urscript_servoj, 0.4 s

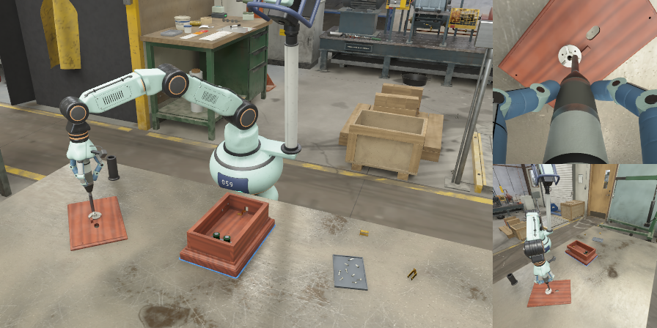R joints 29 44 50 6 77 0, 552 -309 169, -1 1 -100, 87 -50 -1, 29, tips 0 -24 145, 21 13 145, -17 9 144. Torso joints 180. Base. Camera 1560 698 907, -82 -34 -45, -39 92 2
servoj([0.5142, 0.7599, 0.8686, 0.0990, 1.3512, -0.0035])
rq_move(203)
set_thumb([0.000, -0.024, 0.145])
set_index([0.021, 0.013, 0.145])
set_middle([-0.017, 0.009, 0.144])
set_torso([0.180])
set_base([0.000, 0.000, 0.0000])

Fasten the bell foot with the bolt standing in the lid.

servoj([0.5064, 0.7566, 0.9022, 0.0988, 1.3194, 0.0009])
rq_move(230)
set_thumb([0.000, -0.006, 0.137])
set_index([-0.002, -0.002, 0.132])
set_middle([0.001, -0.002, 0.133])
